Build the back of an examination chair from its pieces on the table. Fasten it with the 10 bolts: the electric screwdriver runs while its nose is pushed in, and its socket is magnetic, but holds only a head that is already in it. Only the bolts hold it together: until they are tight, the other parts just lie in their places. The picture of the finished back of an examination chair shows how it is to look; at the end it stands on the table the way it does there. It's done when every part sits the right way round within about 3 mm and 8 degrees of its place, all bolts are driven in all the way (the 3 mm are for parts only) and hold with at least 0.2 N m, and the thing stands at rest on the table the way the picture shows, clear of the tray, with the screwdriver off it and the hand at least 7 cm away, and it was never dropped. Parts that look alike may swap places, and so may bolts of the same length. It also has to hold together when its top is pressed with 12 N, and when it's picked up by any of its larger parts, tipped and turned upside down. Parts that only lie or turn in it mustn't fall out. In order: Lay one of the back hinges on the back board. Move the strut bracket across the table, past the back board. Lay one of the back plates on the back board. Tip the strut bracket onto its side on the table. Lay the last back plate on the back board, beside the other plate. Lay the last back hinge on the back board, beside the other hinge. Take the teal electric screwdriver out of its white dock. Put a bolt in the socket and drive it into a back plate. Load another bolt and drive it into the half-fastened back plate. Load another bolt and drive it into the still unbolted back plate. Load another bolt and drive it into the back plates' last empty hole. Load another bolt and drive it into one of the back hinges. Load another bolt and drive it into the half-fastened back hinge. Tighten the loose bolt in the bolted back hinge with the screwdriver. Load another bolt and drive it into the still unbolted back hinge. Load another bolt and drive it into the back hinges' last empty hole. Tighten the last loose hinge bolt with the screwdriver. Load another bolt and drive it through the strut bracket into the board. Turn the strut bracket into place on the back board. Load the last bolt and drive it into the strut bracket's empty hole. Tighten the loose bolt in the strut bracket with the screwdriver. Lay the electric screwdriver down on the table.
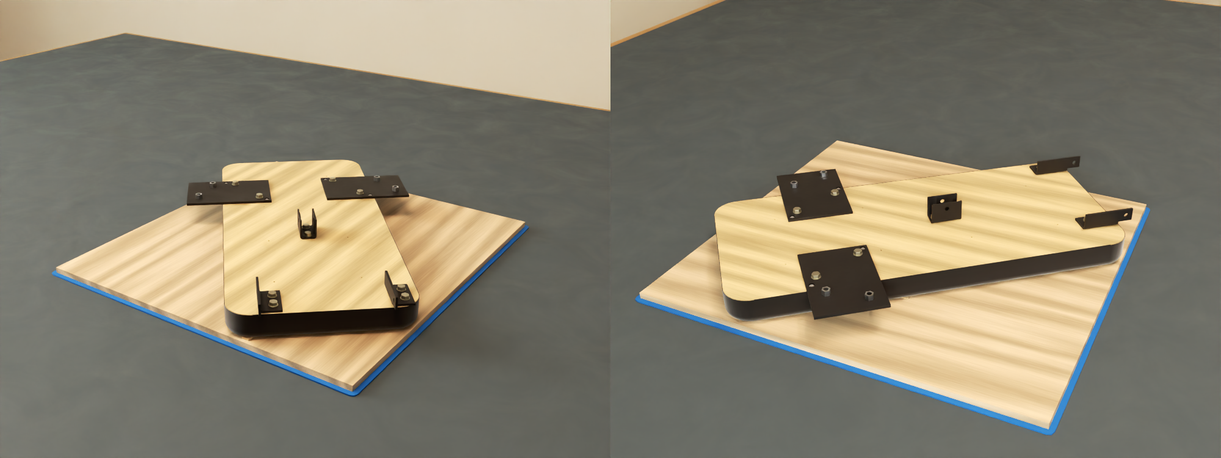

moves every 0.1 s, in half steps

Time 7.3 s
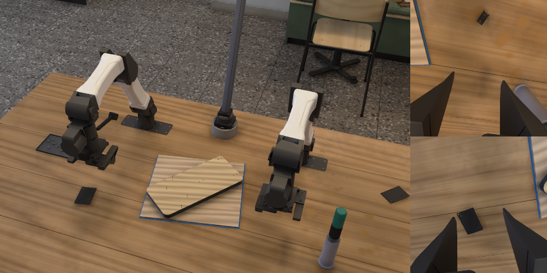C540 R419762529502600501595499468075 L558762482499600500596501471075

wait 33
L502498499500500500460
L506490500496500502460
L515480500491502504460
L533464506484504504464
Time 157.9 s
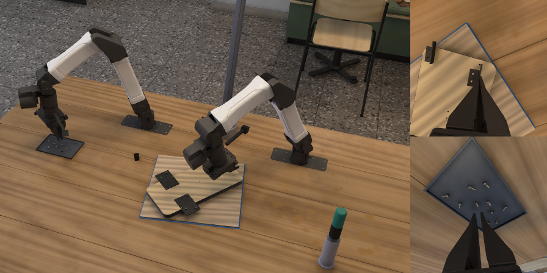C540 R365781580482598513425495434008 L525773534515596525559512420001

L529516503507520484500
L513526501
L508530503
L508530503
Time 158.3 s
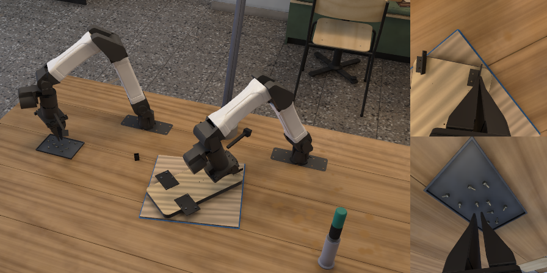C540 R365781580482598513425495434008 L527776535520595526555511417001

L505524502
L503518501500502496500
hold
hold
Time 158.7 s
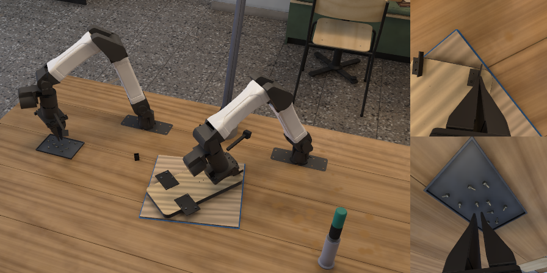C540 R365781580482598513425495434008 L527778535521594526555511417001

L502510499
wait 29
R500506500
R502514499501498497500 L501512497498500496500
R504522498 L500512496498498496500
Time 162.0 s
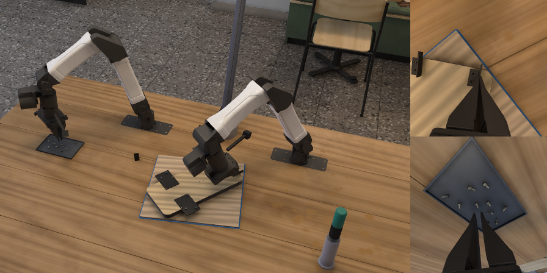C540 R365782580482598513425495434008 L527778535521594526556511418001

R507530497498496496500 L498512496
R509534496498494496500
R509532496
R506522498
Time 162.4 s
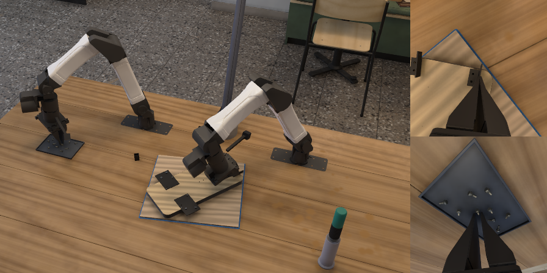C540 R365786580482598512426495433008 L527779535521594527556511418001

hold
hold
R505514496
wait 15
R505514496498498496492
L499508498499500498500
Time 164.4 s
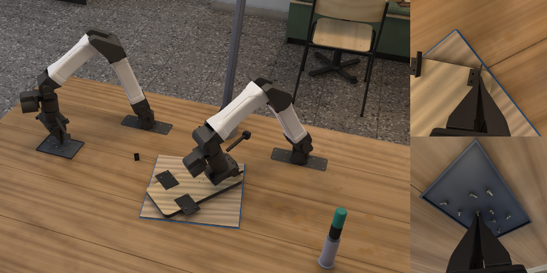C540 R365786580483598512426495432001 L527779535521594527556511418001

L500508500501500497500
L502510499502500495500
L503512501502500495500
L502510499
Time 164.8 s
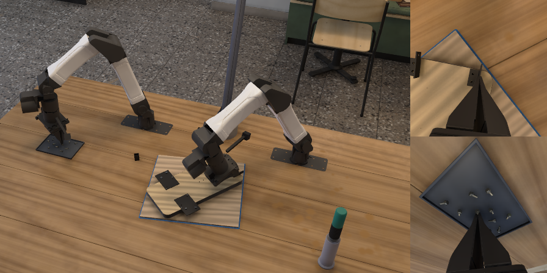C540 R365786580483598512426495432001 L527779535522594527556511418001

hold
hold
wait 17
L502510499503500497514
L502510499503500497509
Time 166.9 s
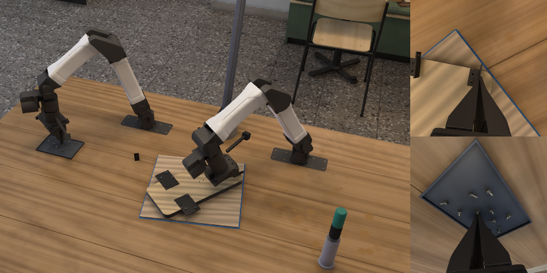C540 R365786580483598512426495432001 L527780535522593528556511418012

L500508500
L500504500
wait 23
L500502500
L499486498500500500500
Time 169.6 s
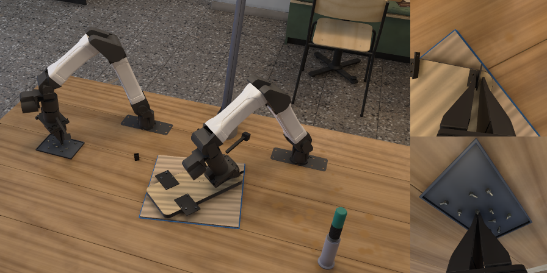C540 R365786580483598512426495432001 L528780535523593528556511418010

L498462496497500503540
L497452493496500506540
L500452485495496509540
L502464469491492515519
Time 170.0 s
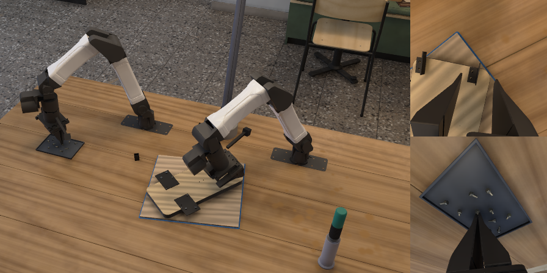C540 R365786580483598512426495432001 L528774533521594527557510419053

L506478450485486521500
L507484432478480526500
L513482421473476530500
L518478413472474531500
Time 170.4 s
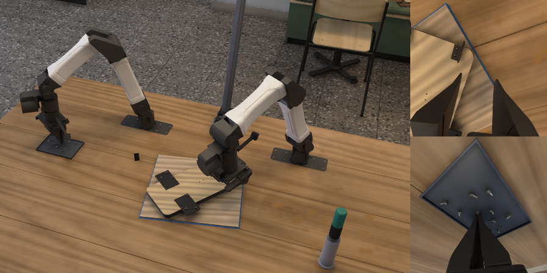C540 R365786580483598512426495432001 L529771520501599515567511427053

L523476408469472530500
L531474405466472529500
L540472406465472525500
L547466408464472523500
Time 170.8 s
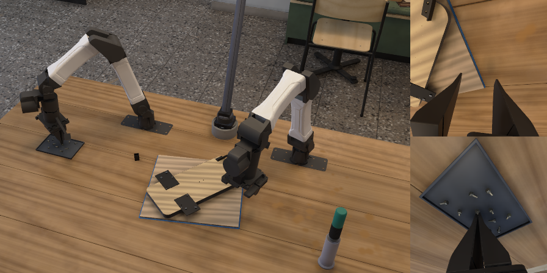C540 R365786580483598512426495432001 L535766502482598492579510439053

L550462411463470521500
L555458413463470520500
L560454415462470518500
L569452420460470514500
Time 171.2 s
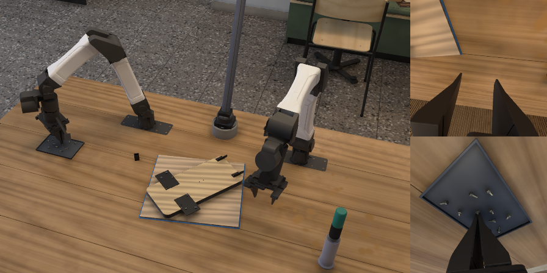C540 R365786580483598512426495432001 L546758484474590465589508455053

L576450428460470512500
L584448436459468510500
L588446440460468508500
L595444448459468506500
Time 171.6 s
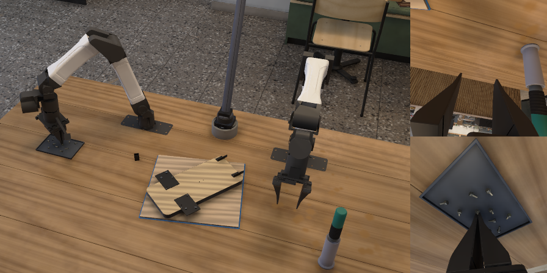C540 R365786580483598512426495432001 L562749472478576439596505472053

L602440454460468503500
L608438463461468501500
L606438470461468501500
L594446481467472498500
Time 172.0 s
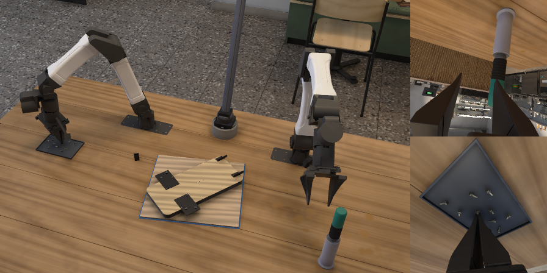C540 R365786580483598512426495432001 L582738464492558419600502492053

L578456490472478496500
L554478489483484496500
L531502487
L516514476
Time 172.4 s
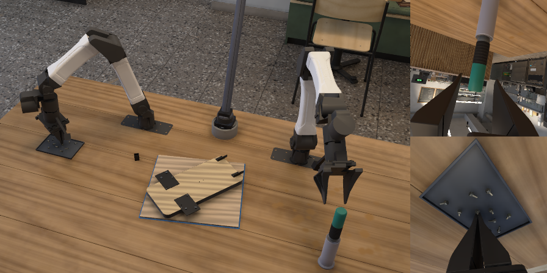C540 R365786580483598512426495432001 L591734462500550413600501500053

L509520464
L507524454500498500500
L507520449497498499500
L505510448
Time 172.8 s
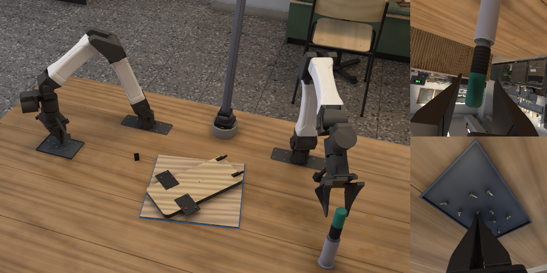C540 R365786580483598512426495432001 L591740455500550414600501500053

L503504455
L503498466
L504498477
hold
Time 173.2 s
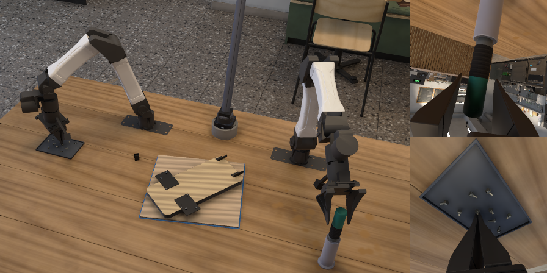C540 R365786580483598512426495432001 L591741450500550413600501501053

hold
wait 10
L503494490498500501460
L503494490498500501460
L501494491497500499460
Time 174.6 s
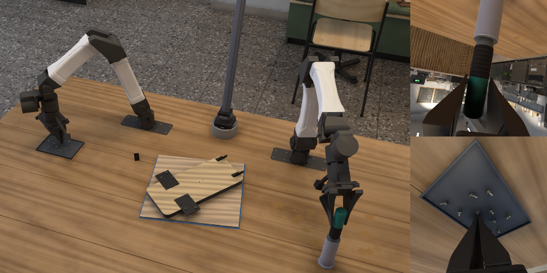C540 R365786580483598512426495432001 L591741450500550413600501500030

L501496491497500499490
L503496492497498499490
L503496492497498499490
L503496492
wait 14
L503494492
L503480486494498500500
L502460478488500498500
L501434476487500499500
L504406477
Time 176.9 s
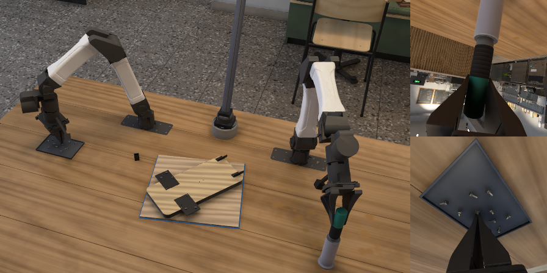C540 R365786580483598512426495432001 L591740450500551414600501500030

L502376480482498499500
L503358481
L505354485
L503358486
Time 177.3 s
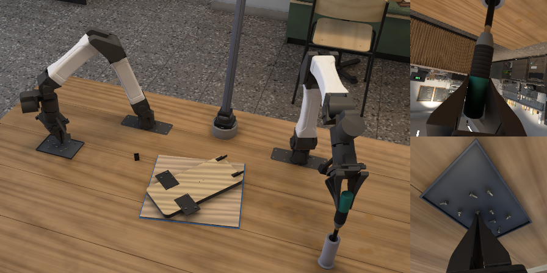C540 R365786580483598512426495432001 L591721449500549413600501501030

L496376491485500500500
L493394492
L480414493483504500500
L461426488478508500500
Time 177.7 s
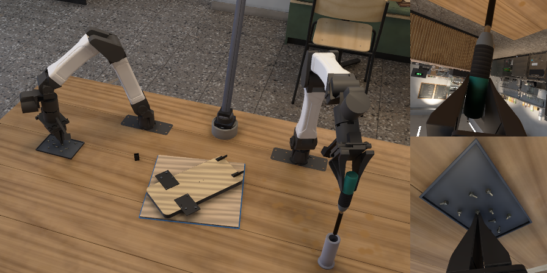C540 R365786580483598512426495432001 L589706449499548412600501500030

L432444493478512500500
L407456499479518502500
L391456503476522504500
L389452509474522506500
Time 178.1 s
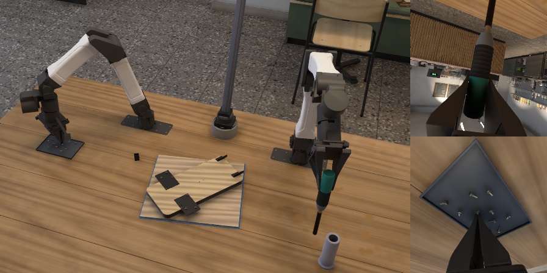C540 R365786580483598512426495432001 L573707450489546412599501488030

L385444514473522507500
L385438519471522508500
L388438526471520509500
L392440531472520511500
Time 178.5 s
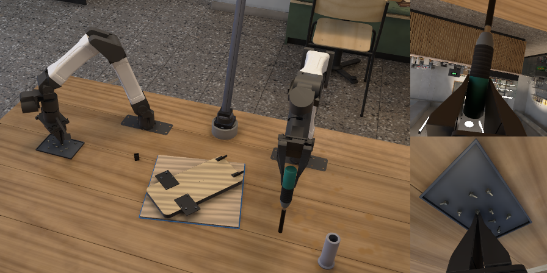C540 R365786580483598512426495432001 L550706454474542413596501472030

L395442539473522513500
L397444544474522515500
L397442550474522517500
L399440554477522518500
